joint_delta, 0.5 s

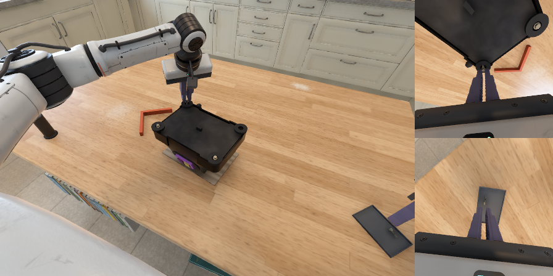R joints 66 48 -72 82 75 -88 -15, 519 -320 56, -1 0 -100, -73 69 1, 9. L joints 80 41 -77 78 58 -90 79, 625 337 159, 30 27 -92, -69 73 -1, 7. Torso joints 350. Base. Head 25 47. Camera 142 34 558, 62 29 -73, 42 -91 0

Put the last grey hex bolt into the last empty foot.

R500500500500500500500501 L492501499500496508502493 B500500500
